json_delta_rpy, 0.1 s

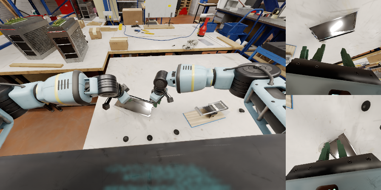R 469 -128 147, 0 -1 -100, -67 74 0, 25. L 475 59 237, 47 -22 -86, 75 60 26, 51. Base. Camera 112 -6 663, 65 -5 -76, -8 -100 0

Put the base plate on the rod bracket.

{"right": {"position": {"x": -1.4, "y": 15.8, "z": -13.0}, "rotation": {"roll": -0.1, "pitch": 0.0, "yaw": 4.0}}, "left": {"position": {"x": 1.6, "y": 1.0, "z": -12.9}, "rotation": {"roll": 1.7, "pitch": -4.1, "yaw": -4.3}, "grip": 0.39}}
